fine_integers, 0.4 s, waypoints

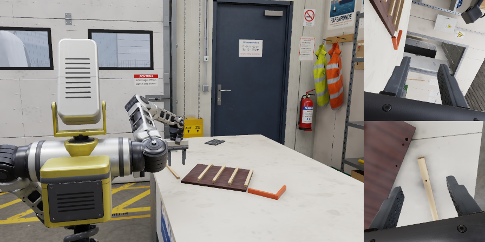R 503 -384 836, -1 0 -100, -13 99 0, 63. L 340 -283 899, 0 -100 0, 0 0 100, 40. Base. Camera -881 -129 1301, 96 -20 -17, -20 -98 0
50308,-38419,83628,1987,-31300,31,6262,33986,-28296,89930,15711,1,-39,4002,0,0,0

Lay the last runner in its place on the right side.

55463,-37846,78288,1993,-31351,-27,3363,33991,-28298,89927,15708,-2,-41,4002,21,1,1
